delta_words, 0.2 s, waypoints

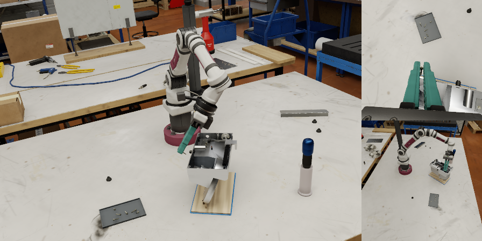R -57 586 971, -54 83 -12, 4 17 98, 6. Camera 818, -4 45 89, 99 10 0

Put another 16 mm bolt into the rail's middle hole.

R right 43 away 29 tipaway 8 ccw 8 tipleft 23 close 6
